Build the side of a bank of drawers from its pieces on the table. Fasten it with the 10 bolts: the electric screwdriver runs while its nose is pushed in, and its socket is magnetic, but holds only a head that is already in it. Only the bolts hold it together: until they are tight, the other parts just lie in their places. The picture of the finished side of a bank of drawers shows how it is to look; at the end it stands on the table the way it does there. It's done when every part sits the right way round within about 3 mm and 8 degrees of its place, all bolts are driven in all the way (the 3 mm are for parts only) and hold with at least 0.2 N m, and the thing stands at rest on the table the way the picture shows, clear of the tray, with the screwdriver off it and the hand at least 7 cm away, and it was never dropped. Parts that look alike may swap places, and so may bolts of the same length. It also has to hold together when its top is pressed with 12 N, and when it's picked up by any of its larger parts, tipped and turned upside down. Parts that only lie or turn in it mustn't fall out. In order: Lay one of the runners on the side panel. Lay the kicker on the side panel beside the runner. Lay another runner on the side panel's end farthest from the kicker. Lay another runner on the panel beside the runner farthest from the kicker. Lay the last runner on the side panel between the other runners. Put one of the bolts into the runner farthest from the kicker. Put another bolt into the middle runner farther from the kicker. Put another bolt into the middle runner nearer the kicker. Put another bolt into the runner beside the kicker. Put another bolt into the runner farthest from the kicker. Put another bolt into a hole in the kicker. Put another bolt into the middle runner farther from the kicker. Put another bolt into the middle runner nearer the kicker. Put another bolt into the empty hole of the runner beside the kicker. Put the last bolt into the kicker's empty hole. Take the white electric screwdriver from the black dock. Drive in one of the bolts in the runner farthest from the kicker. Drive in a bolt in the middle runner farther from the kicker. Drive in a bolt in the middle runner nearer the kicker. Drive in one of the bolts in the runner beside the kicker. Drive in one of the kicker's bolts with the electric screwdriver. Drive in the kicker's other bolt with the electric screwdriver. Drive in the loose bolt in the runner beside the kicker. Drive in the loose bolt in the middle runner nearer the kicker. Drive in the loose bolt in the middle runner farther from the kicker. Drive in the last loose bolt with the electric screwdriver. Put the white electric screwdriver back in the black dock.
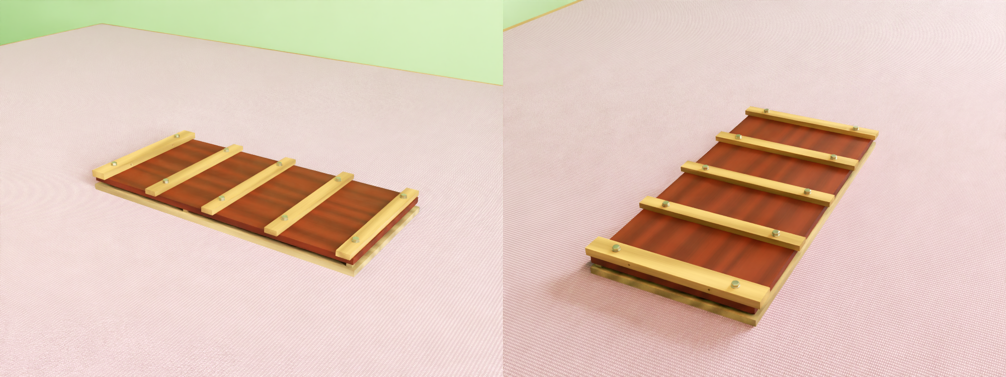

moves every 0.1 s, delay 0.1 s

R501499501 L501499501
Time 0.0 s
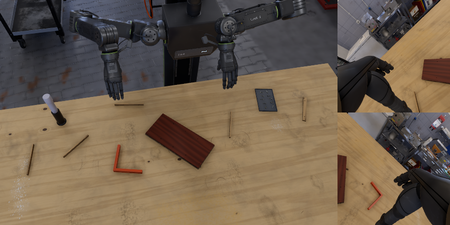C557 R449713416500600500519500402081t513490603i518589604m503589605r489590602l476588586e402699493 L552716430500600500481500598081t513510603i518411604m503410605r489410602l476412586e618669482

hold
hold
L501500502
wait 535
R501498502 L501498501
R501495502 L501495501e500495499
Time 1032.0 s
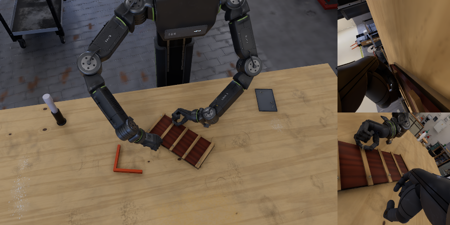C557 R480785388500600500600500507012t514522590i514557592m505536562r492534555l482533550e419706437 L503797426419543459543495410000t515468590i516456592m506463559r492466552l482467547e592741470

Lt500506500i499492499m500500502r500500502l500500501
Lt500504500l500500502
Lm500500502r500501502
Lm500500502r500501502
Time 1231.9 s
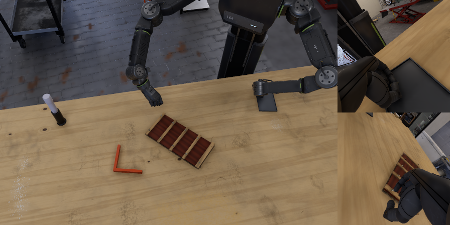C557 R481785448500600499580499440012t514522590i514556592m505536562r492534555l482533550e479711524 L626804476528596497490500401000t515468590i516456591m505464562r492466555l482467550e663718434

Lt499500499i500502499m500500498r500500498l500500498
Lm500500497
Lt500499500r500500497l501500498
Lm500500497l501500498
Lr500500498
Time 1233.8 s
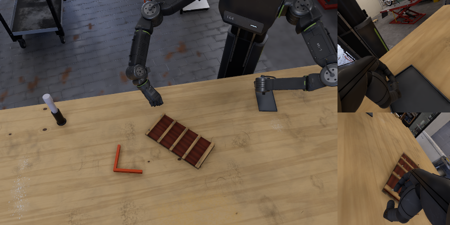C557 R481785447500600499580499440012t514522590i514556592m505536562r492534555l482533550e479711524 L626797476528596497490500401000t515467590i516456591m505463557r491465551l482466546e666714433

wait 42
R501499500
R503498497500501500500 L500497500
R506496492500502500500 L500494500i500502500
R510493485500504500500 L498491498500500502500t499499500m500500501l500501501
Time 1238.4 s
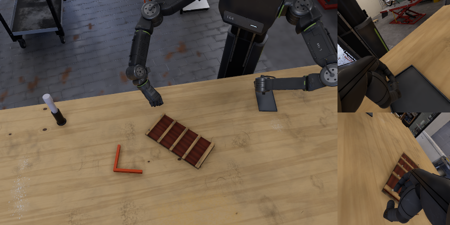C557 R481785447500600500580499440012t514522590i514556592m505536562r492534555l482533550e479711524 L626797476528596497490500401000t515467590i516456591m505463557r491465551l482466546e666714433

R514491479500505500500 L495490495500500503500i500501500r500500501
R517489474500506500500 L490492491499499506500i500501499
R518489472500507500500 L487494488499498508500t500498499i500502499m500500501
R519488470499508500500 L484496486499498510500r500500501
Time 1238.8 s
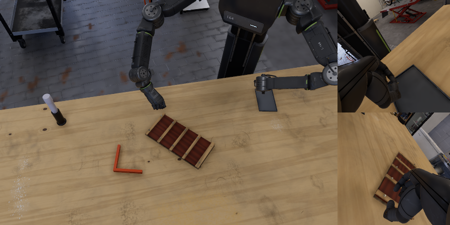C557 R485783440501600500576500435012t514522590i514556592m505536562r492534555l482533550e480710519 L624794474524597497490499401000t514468590i516457592m505463557r491466551l482467546e667712433

R520488469499508501500 L482497484499498510500m500500501
R520487469499508501500e512492476 L482498483499498511500l501500501
R520486469500507500500 L482498483498498511500
R519487471500507500500 L482498484498498511500m500500501
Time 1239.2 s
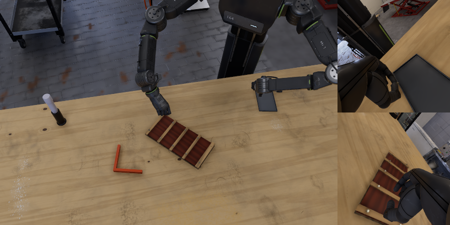C557 R492779429500600500570500428012t514522590i514556592m505536562r492534555l482533550e484709512 L618793468512599496493497400000t514467590i516457592m505464558r491466552l482467547e669710433

R518488474500506500500 L481498484498498511500
R514490479499505500500 L481497484499498511500
R511492485499504500500 L481497484499498512500t501498500
R506495492 L481497484499498512500e500496499
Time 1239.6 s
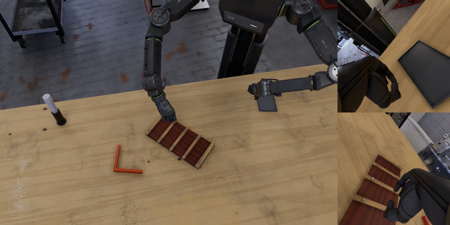C557 R498775419500600500564500423012t514522590i514556592m505536562r492534555l482533550e489706504 L611792462499600495496495400000t514467590i516457592m505464559r491466552l482467547e670709433

L482498484498498511500
L482498483498498511500
R500499501 L482498483498498511500t500499499
L482499483499497511500
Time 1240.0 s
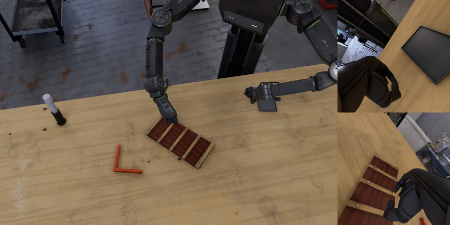C557 R500773416500600500562500422012t514522590i514556592m505536562r492534555l482533550e490706503 L604791456485599493499493400000t515467591i516457592m505464559r491466552l482467547e670708433

L483499484499497511500
L482499484499498511500
L482499484498498512500
L482499484498498512500
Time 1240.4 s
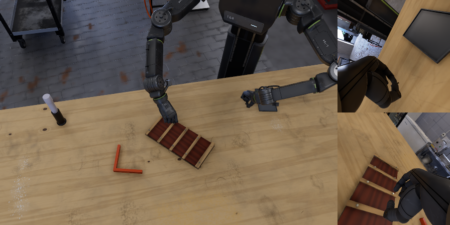C557 R500773416500600500562500422012t514522590i514556592m505536562r492534555l482533550e490706503 L597791449472596491503492400000t515468590i516457592m505464559r491466552l482467547e670709433

L482498484498498511500
L482498484498498511500
L481498484498498511500
L481499484499497511500
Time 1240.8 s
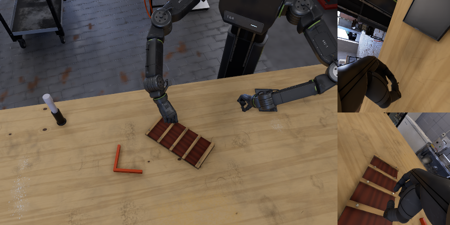C557 R499773416500600500562500422012t514522590i514556592m505536562r492534555l482533550e490706503 L590790443460591489507491401000t515468590i516457592m505464559r491466552l482467547e669711434

L481499484499497511500
L481499484498498511500
L480498485498498512500
L481499484498498512500
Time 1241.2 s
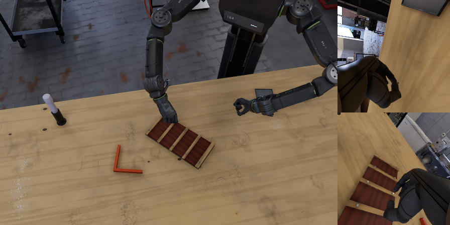C557 R499773416500600500562500422012t514522590i514556592m505536562r492534555l482533550e490706503 L583790437448584486511491401000t515467590i516457592m505464559r491466552l482467547e668713434

L482499484498497511500
L482499484498497511500
L482499485499498511500
L482499484499498511500
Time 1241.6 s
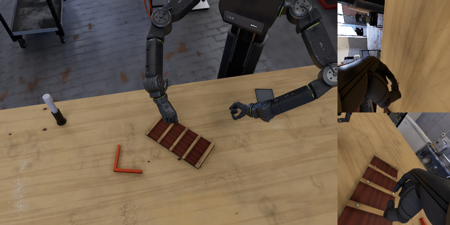C557 R499773416500600500562500422012t514522590i514556592m505536562r492534555l482533550e490706503 L575790431437576483515491402000t515467590i516457592m505464559r491466552l482467547e665717435

L481498484498498511500
L481498484498497511500
L481498484498497511500
L482499484498497512500
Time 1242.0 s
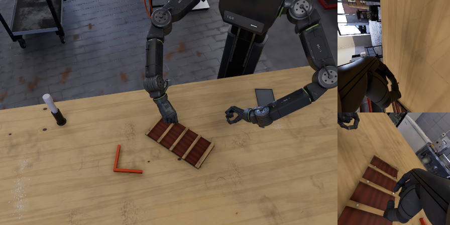C557 R499773416500600500562500422012t514522590i514556592m505536562r492534555l482533550e490706503 L568789425428567481518492402000t515467590i516457592m505464559r491466552l482467547e662722436

L482499484498498512500
L482499484498498511500
L483499484499498511500
L484499485499497510500
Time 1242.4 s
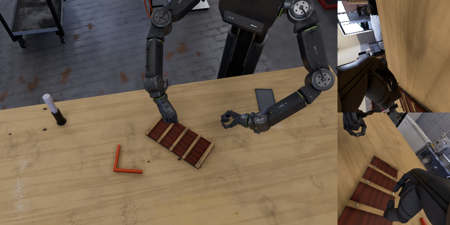C557 R499773416500600500562500422012t514522590i514556592m505536562r492534555l482533550e490706503 L561789418420556478522493403000t515467590i516457592m505464559r491466552l482467547e657727437

L485499487499498510500
L487499490498498508500
L490499493499498506500
L494499496
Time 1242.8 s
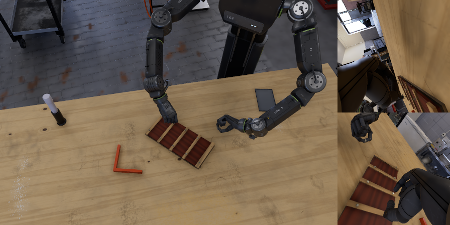C557 R499773416500600500562500422012t514522590i514556592m505536562r492534555l482533550e490706503 L555788413414545476525495403000t515467590i516457592m505464559r491466552l482467547e651732439

Lt501499500
L500499500499500501500
hold
hold
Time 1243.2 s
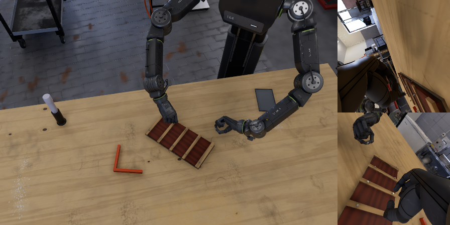C557 R499773416500600500562500422012t514522590i514556592m505536562r492534555l482533550e490706503 L554788412413543474526495404000t515467590i516457592m505464559r491466552l482467547e649733439

hold
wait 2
B500499501
B504493508
B511483520
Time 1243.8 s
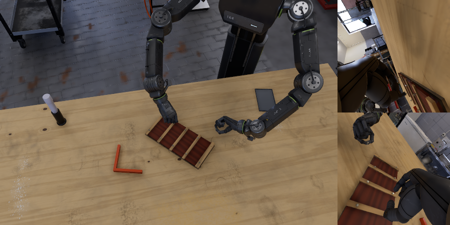C557 R499773416500600500562500422012t514522590i514556592m505536562r492534555l482533550e490706503 L554788411413542474526495404000t515467591i516457592m505464559r491466552l482467547e649733439

B519471534
Lt500499499 B525461546
B530454555
B533450560
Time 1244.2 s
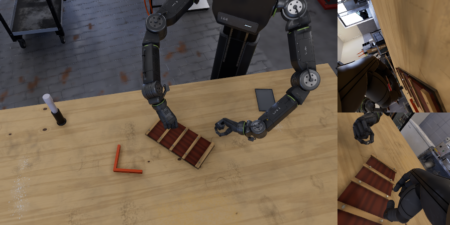C557 R498773407500600500569500428012t514522590i514556592m505536562r492534555l482533550e481706492 L553788407416542466535495406000t515467590i516457592m505464559r491466552l482467547e645733443

B534449561
B532452558
B527458550
B521467539
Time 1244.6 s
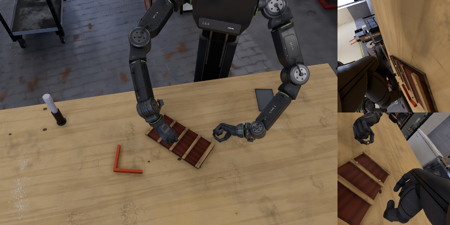C557 R498774388500600500581499441012t514522590i514556592m505536562r492534555l482533550e466706469 L551788398423542452551495414000t515468590i516457592m505464559r491466552l482467547e636733450

B514478527
B507489513
B503491510
B503482519
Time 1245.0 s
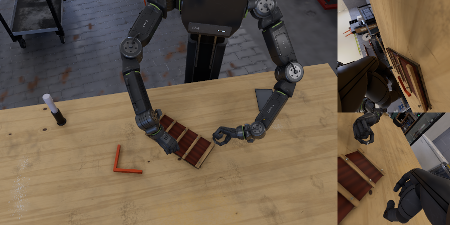C557 R499774379501600500586499449012t514522590i514556592m505536562r492534555l482533550e460706457 L552788394428543446558495419000t515468590i516457592m505464559r491466552l482467547e632733453

B506468535
B510455548
B513446557
B514441562
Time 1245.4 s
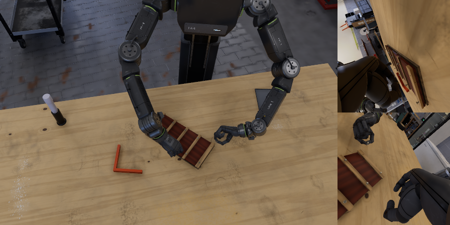C557 R502773375500600499590500457012t514522590i514556592m505536562r492534555l482533550e455706449 L553788394433542439565495425000t515468590i516457592m505464559r491466552l482467547e626733460

B514441563
B513445560
B511453552
B508464540
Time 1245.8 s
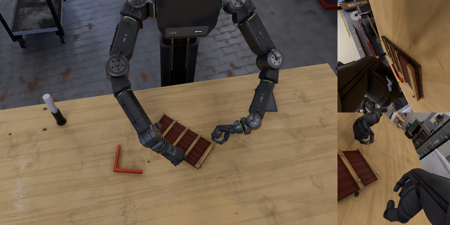C557 R505773366501600500597499474012t514522590i514556592m505536562r492534555l482533550e447706430 L552788394445542428578495438000t515468590i516457592m505464559r491466552l482467547e613733473

B505477525
B502490510
hold
hold
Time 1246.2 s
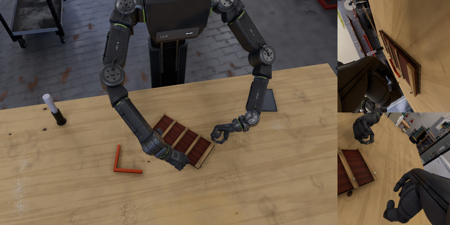C557 R508774361501600500598499482012t514522590i514556592m505536562r492534555l482533550e444706421 L552788394452542424583495445000t515468590i516457592m505464559r491466552l482467547e606733478

hold
R498500501500501500500
hold
L499499500t499499500
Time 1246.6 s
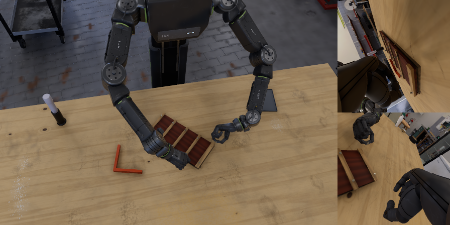C557 R508773362500600500598500482012t514522590i514556592m505536562r492534555l482533550e444706421 L553788394451542424583495444000t515468590i516457592m505464559r491466552l482467547e606733478

hold
hold
hold
hold
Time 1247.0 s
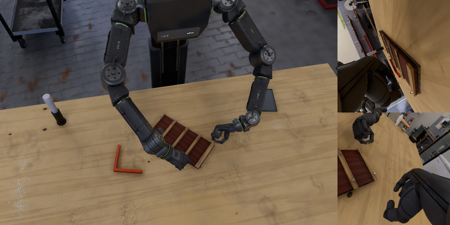C557 R508773362500600500598500481012t514522590i514556592m505536562r492534555l482533550e444706421 L552788394451542424583495444000t514467590i516457592m505464559r491466552l482467547e606733478

hold
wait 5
L496500501
L492501500
L489504499500501500500
